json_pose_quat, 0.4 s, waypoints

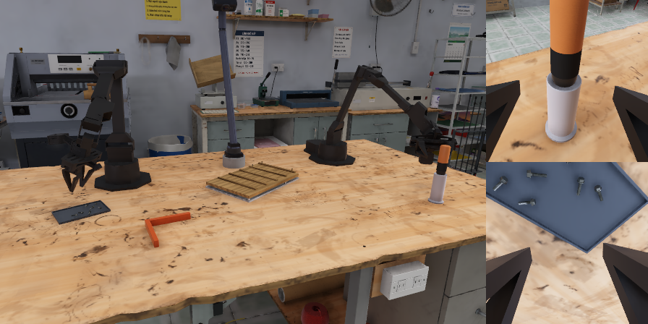R 303 -606 847, -13 -33 -94, 88 -48 5, 48. L 548 558 897, 77 -54 -34, -58 -82 0, 63. Camera 1417 -471 1230, -90 33 -29, 34 94 1
{"right": {"position": [0.303, -0.606, 0.847], "rotation": [0.110, 0.847, 0.500, -0.141], "gripper": 0.048}, "left": {"position": [0.548, 0.558, 0.897], "rotation": [0.176, 0.781, -0.247, 0.546], "gripper": 0.063}}

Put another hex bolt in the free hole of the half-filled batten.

{"right": {"position": [0.295, -0.601, 0.832], "rotation": [0.037, 0.954, 0.241, -0.176], "gripper": 0.038}}
